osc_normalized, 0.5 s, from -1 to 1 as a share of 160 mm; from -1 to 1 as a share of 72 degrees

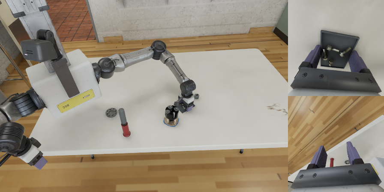R 384 -251 296, 0 0 -100, -90 -44 0, 56. L 381 600 13, 0 0 -100, -100 7 0, 78. Base. Camera 896 -44 940, -59 37 -72, 58 81 -6

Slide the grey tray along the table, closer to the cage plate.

[0.000, 0.000, 0.000, 0.000, 0.000, 0.000, -0.19, -0.328, -0.101, 0.010, 0.000, 0.000, 0.000, -0.39, 0.000, 0.000, 0.000]
